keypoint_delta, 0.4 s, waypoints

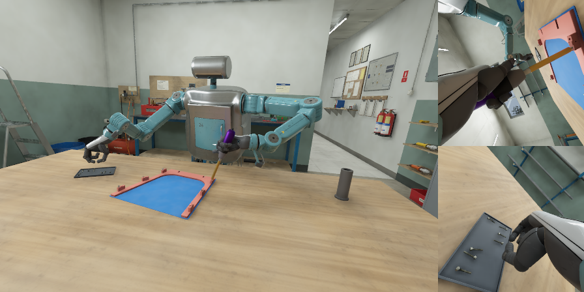R -552 322 871, 0 100 -8, -98 -1 -18, 0, tips 18 37 106, 18 57 108, 6 43 74. L -7 187 710, -75 19 -63, 66 24 -71, 0, tips 65 -96 79, 21 -29 75, 5 -27 62. Base. Camera 353, 1 24 97, 100 -4 0

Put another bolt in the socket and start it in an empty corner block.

R500500500504500501495500499t500500500i500500500m500501500 L486482504506510495499511502t500501501i501499492m501495496 B500500500
